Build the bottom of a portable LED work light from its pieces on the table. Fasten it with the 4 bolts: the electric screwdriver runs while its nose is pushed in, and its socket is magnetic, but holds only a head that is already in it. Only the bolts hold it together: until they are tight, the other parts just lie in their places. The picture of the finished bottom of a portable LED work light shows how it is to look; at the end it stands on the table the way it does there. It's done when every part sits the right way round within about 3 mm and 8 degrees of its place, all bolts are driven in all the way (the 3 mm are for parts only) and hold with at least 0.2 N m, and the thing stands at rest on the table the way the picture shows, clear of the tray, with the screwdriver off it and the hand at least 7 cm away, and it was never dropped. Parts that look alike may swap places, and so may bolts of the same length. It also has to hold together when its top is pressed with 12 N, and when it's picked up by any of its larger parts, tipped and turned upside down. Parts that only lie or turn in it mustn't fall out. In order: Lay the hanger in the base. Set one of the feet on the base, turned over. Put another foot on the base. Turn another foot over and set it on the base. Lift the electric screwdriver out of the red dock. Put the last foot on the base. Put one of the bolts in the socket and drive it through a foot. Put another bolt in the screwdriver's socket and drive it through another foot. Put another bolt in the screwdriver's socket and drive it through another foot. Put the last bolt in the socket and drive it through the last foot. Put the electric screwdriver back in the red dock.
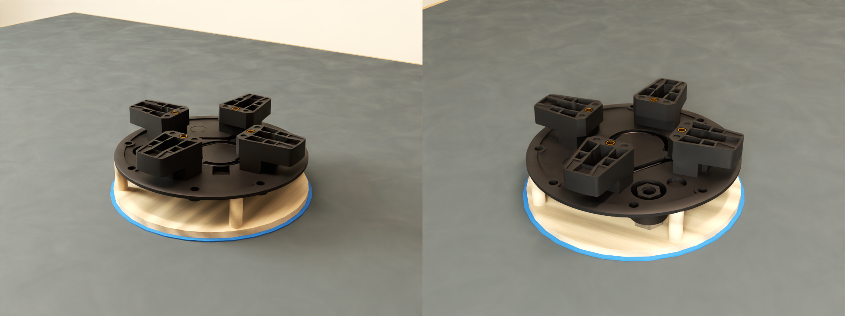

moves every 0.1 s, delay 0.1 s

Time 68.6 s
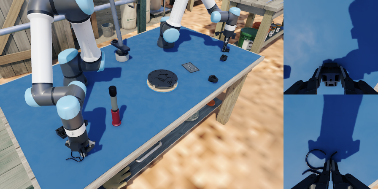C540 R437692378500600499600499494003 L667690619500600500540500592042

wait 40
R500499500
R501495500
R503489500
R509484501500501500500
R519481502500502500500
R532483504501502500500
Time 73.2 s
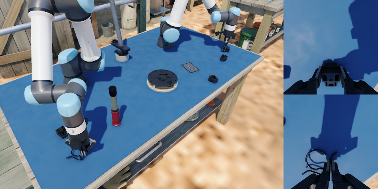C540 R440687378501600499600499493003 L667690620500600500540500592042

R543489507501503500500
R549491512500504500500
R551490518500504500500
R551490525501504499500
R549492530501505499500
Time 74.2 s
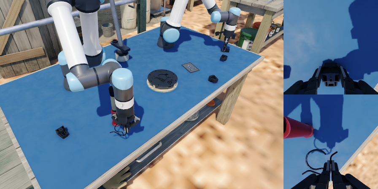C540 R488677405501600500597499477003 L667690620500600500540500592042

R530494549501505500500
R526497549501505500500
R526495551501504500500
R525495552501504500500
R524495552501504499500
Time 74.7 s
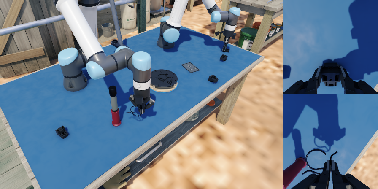C540 R504674432500600501595500468003 L667690619500600500540500592042

R522496553501504499500
R520497553501504500500
R520497552501504500500
R520497554501504500500
R519498553501503500500
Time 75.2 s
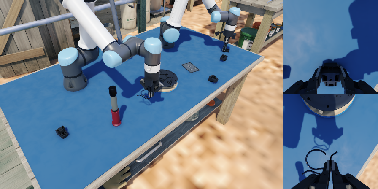C540 R516672462501600501592500461003 L667690619500600500540500592042

R520498551501503500500
R521499551501503500500
R522501551501503500500
R525503549501503500500
R528504547501504500500
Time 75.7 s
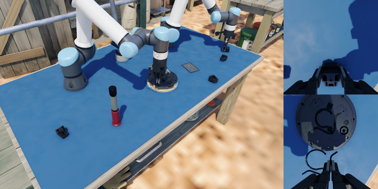C540 R528672490500600502589501455003 L667690619500600500540500592042

R527506541501504500500
R523511533501503500500
R516514521501502499500
R508515510
R503511503
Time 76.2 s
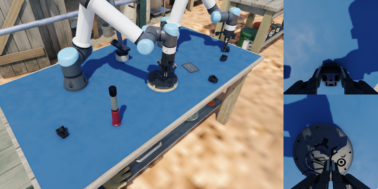C540 R540677508499600503587502450003 L667690619500600500540500592042

R501506500
R500502500500500500500
hold
hold
hold
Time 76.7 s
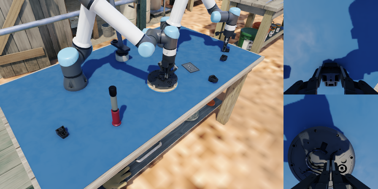C540 R540679509500600503587502450003 L667690619500600500540500592042

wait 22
R500500499499500499500
R500501499499501498500
R500503499497501495500
R500504499496501493500
R500504500496501495500
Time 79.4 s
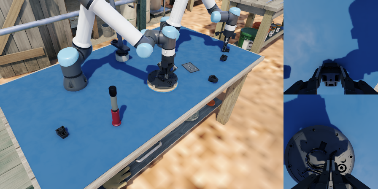C540 R540681508506600499586494449003 L667690619500600500540500592042

R500504500
R499503500499500499500
R499502500
hold
R501501501
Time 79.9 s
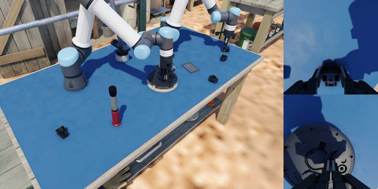C540 R540682508508600497586491449003 L667690619500600500540500592042

hold
hold
R500500500
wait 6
R500500500501500500514
R500500500501500500504
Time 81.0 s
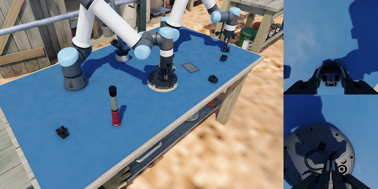C540 R540682508508600497586491449003 L667690619500600500540500592042

hold
hold
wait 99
R500500500
R500497500 L500497500
R500491501500499499500 L500491499499500501500
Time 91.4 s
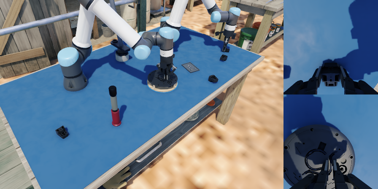C540 R540682508508600498586492449010 L667690619500600500540500592042

R501483502500497497511 L497485497498501503500
R505474505501491491500 L489479491497503507500
R509468509501483483526 L481474483494505512500
R513467514499475475500 L472474475490506519500
R516468518497469469517 L465476469488507524500
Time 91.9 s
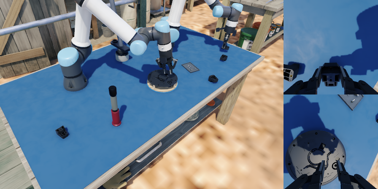C540 R543669512527596501591475466041 L661680614487599493544512589042

R518469521493466466500 L462479466487508526500
R520470523488465464509 L460480463485507527500
R521474524484467464500 L460483463485506527500
R522476525482468463500 L460484463486505527500
R524479525479470463500 L459484462487504528500
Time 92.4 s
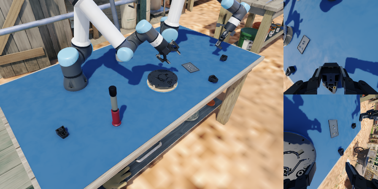C540 R553653523574565516559425530071 L640669595443579477540552576041

R525482524478473464500 L459484461487503528500
R526487523479477469500 L460484460488502528500
R525492520483483475500 L461483461489501527500
R521497514490490483504 L462484461491501527500
R516500508496495491500 L461485462492500527500
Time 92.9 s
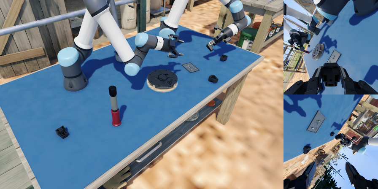C540 R566645535590529533497430571071 L618660575413538468512578561042

R509501504499498496500 L462485464494499526500
R504501502500499498497 L462485465497499525500
L461484465499499525500
L461484466500499524500
L463485468502499521500
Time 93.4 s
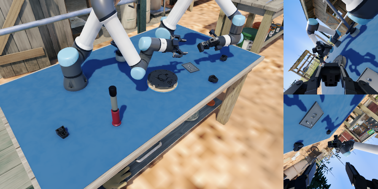C540 R569645537590525535491432573072 L597651555406494467475579556042

L466487472503499518500
L473490479503499512500
L481495488502499506500
L489497494501499503500
L496499498
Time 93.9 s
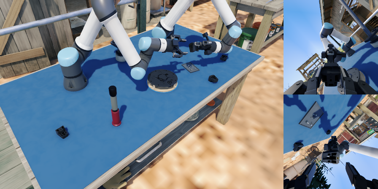C540 R569645537590525535491432573072 L582646544410474465458568559042

hold
hold
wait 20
R501500500
R503500501500500501500
R507502503501500501500
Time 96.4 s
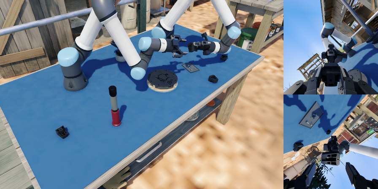C540 R570645537590525535491432573072 L581646544410474465457568559042

R511503505502500501500
R513505506
R514505506
R512504505500500501500
R510502504
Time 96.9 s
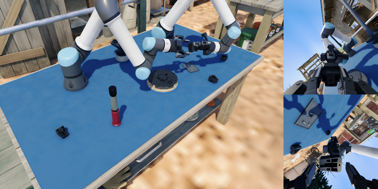C540 R576647540590526536492430571072 L581646544410474465457568559042

R506502502
R502502501
R501500500
hold
hold
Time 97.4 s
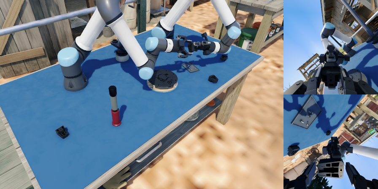C540 R579648540589527536492430571072 L581646544410474465457568559042

R500500500500501500460
R500500500500501500460
R500499500500500500460
hold
R500500500
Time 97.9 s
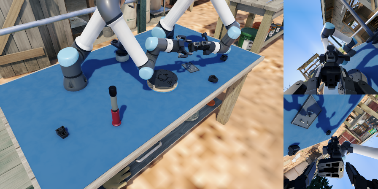C540 R579647540590527535493430571072 L581646544410474465457568559042

hold
R500500500500500500460
R500500500500500500490
R500500500500500500490
R500500500500500500490
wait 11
L500500500500500500515
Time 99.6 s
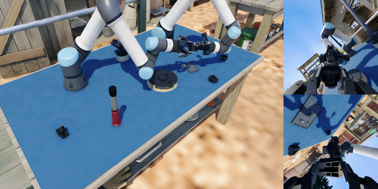C540 R579648540590527535493430571056 L581646544410474465457568559042

L500500500500500500511
hold
hold
hold
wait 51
R499500499 L501500500
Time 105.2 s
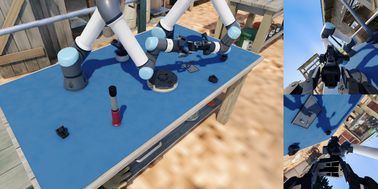C540 R579648540590527535493430571056 L581646544410474465457568559053

R494499497 L506501502
R488498494 L513504504500500499505
R481499489497501504500 L522507509499502494500
R473500482492503508500 L531510515497505489505
R468504473487504515500 L539512519496507481500
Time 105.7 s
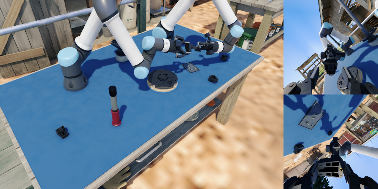C540 R570647535589533532497434575056 L591648548407481468465573559060

R465510465482503522500 L544514523497510473505
R464514461478501528500 L547513526499511466500
R464517460477498531500 L548513527501510463505
R465519460477494533500 L550513527504508460500
R466521461479490535500 L549514527506507459500
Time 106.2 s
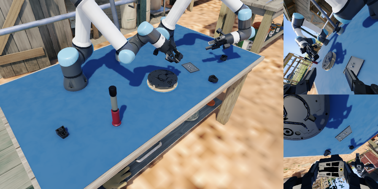C540 R552656515561578512518471594056 L617656562409539485523577560070

R467524462483487535500 L549514528508504458500
R469527463486483535500 L551515529509501456500
R474529469489483531500 L551518528510498455500
R480529477493485525500 L549520527510495455505
R488525486496490516500 L542522523508493459500
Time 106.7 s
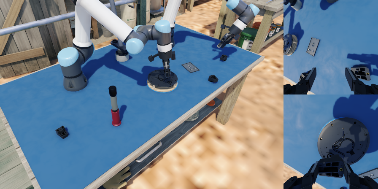C540 R536671497508600502498499600056 L644666577462593496566530569070

R494520493498495508500 L535523518506493465500
R498513498 L523522513504495475500
R499506499499500501500 L511517506502498486497
L504512502501499493500
L500506500
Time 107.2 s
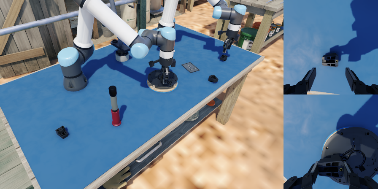C540 R535677495500600500494500600056 L656676583499600500566501575072

hold
hold
hold
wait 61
L500501500
R500501500 L499503500
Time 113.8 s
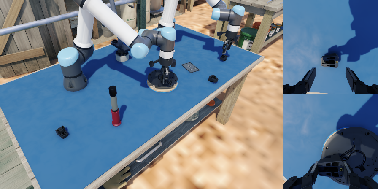C540 R535677495500600500494500600056 L655676582500600500566500575072

R500503500 L498507500
R500505500 L497514500
R500506500499500500500 L498519500
R500505500 L499522500
R501503500 L500521499
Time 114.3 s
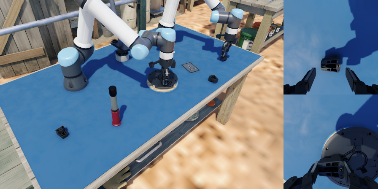C540 R535679495500600499494501600056 L655683582499600500566500575072

R500502500 L499518499
R500502500 L500511500
L500506500
L500502500
R500501500
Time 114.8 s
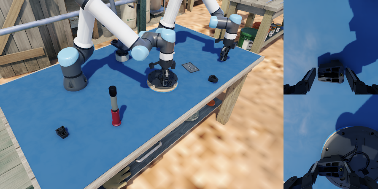C540 R535680495500600499494501600056 L654690582500600500566500575072

hold
L500500500500500500460
L500500500500500500460
L500500500500500500460
L500501500500500500490
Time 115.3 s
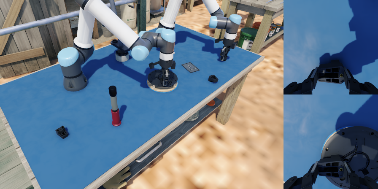C540 R535680495500600499494501600056 L654690582500600500566500575056

L500500500500500500490
L500500500500500500490
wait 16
R500501500500500500515
R500501500500500500512
hold
hold
hold
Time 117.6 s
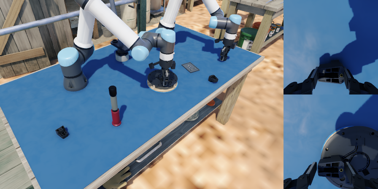C540 R535680495500600499494501600068 L654690582500600500566500575056

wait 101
R500499500 L500499500
R500494500 L499495500
R499488500 L498489500500501500500
R494482496 L492483496500505500500
R486479491500501500503 L482480491500509500500
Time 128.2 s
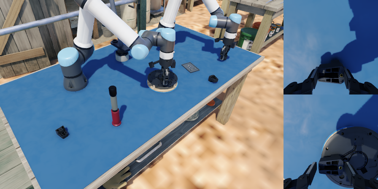C540 R534676495500600499494501600068 L653687582500600500567500574056

R475481485500502500503 L471481486500514500500
R464486479500502500494 L460483481500519501500
R456491475500503501500 L453485479500523500500
R453494474500504501495 L450489479500524500500
R450495473500504501500 L450490478500525501500
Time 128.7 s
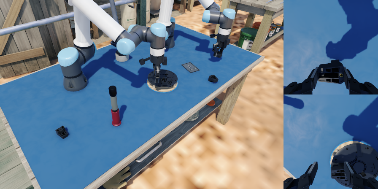C540 R516668485500600499498501600063 L633678573501600500588499548056

R449495473500505501500 L451490477500527501500
R450496473500506501500 L452491477500527501500
R452496473500507501500 L452493478500527501500
R451497473500508501500 L452494478499528501500
R450498473500509501497 L451494477499529501500
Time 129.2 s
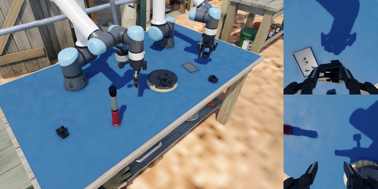C540 R489666470501600499509501600064 L606673561500600501600500499056

R449498473500511501500 L450494476499530501500
R449499471499512501500 L450494476500530501500
R451500471499512501500 L451496477500529501500
R450501471500513502500 L450496477500530501500
R451501471500513502500 L451497477499529501500
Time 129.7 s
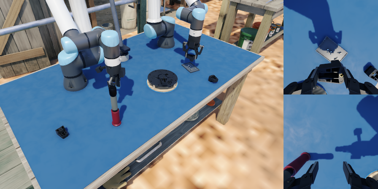C540 R462665455501600499530500595061 L579670549500600501583500445056

R451501472500514501503 L452498476499529501500
R452501471499514501500 L452499477499530501500
R453501470499514501495 L450499477500530502500
R454501469500513501500 L452501478500528501500
R452503468500512501500 L452504478500528501500
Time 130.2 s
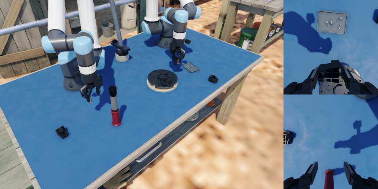C540 R435666440501600499553500585058 L552669537500600501541501409056

R454504467500510502500 L457508481499524501500
R456505466499509502500 L466511485499518501500
R456506464499508501500 L477514490499512501500
R458508462500506501500 L489515495499506501500
R464511463500503501500 L497512498
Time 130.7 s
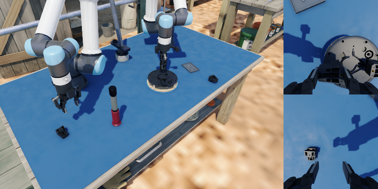C540 R411669422501600500567500574059 L533675529500600501507501400056

R471514469499502501500 L500506499
R481514479
R489514488
R496510494
R499507498
